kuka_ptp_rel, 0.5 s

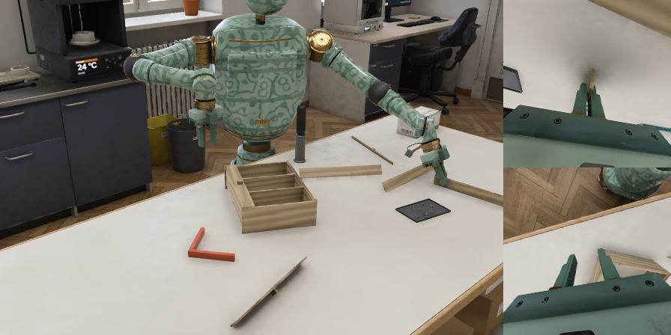R joints 98 54 -92 110 121 -105 60, 472 -251 168, 0 1 -100, -49 87 1, 40. L joints 52 44 -32 53 55 -71 -125, 622 566 21, 40 30 -87, -60 80 0, 4. Torso joints 281. Base. Camera 2175 -360 834, -90 14 -41, 15 99 0

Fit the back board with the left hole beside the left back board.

R: PTP_REL {A1 -1.00, A2 -1.34, A3 1.82, A4 -0.79, A5 0.98, A6 6.27, A7 5.89}
L: PTP_REL {A1 1.06, A2 3.83, A3 3.38, A4 11.22, A5 7.49, A6 -13.45, A7 9.53}
L: GRIP(0.0)
